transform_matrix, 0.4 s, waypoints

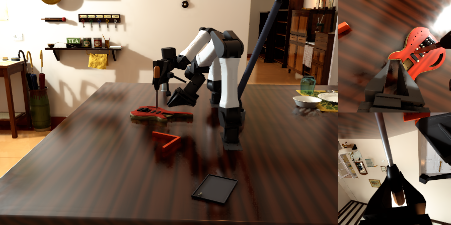R 383 19 937, 30 95 -8, -95 30 -1, 27. L 319 65 849, 58 11 -81, 25 -97 5, 24. Camera 263 1599 1262, 4 -96 -28, -100 -4 1
right matrix: -0.020 -0.954 0.299 0.383 -0.082 0.300 0.950 0.019 -0.996 -0.006 -0.084 0.937; gripper: 0.027
left matrix: 0.775 0.248 0.581 0.319 0.227 -0.968 0.110 0.065 0.589 0.046 -0.807 0.849; gripper: 0.024

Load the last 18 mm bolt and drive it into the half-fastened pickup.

right matrix: -0.019 -0.954 0.299 0.383 -0.081 0.300 0.951 0.019 -0.997 -0.006 -0.083 0.937; gripper: 0.017
left matrix: 0.818 0.496 0.292 0.356 0.518 -0.855 -0.001 0.117 0.250 0.152 -0.956 0.828
